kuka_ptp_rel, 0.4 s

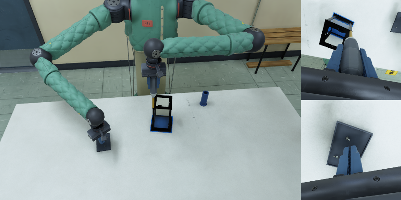R joints 71 55 -86 98 77 -80 7, 782 -351 37, 0 0 -100, 61 -79 0, 2. L joints 96 24 -85 105 -84 96 -99, 699 -59 351, 1 0 -100, 0 -100 0, 32. Torso joints 666. Base. Camera 1534 -140 1114, -69 5 -72, 8 100 -1

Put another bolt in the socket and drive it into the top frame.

R: GRIP(5.4)
L: GRIP(17.8)
